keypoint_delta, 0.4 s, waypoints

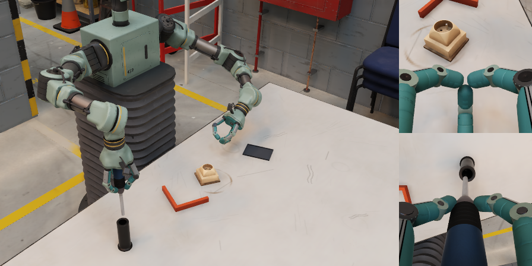R -224 946 1114, 1 100 0, -100 1 6, 24, tips 0 -20 145, 17 10 145, -18 10 145. L 99 1121 1603, -55 48 -68, -82 -44 36, 6, tips 0 11 133, 10 -6 133, -10 -6 132. Base. Camera 1204, 1 56 83, 100 -2 0

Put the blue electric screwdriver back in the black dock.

R495512493486500500514499498t498519491i477487485m526483482 L500500501504502498497498501t500500500i500500500m500500500 B500500500
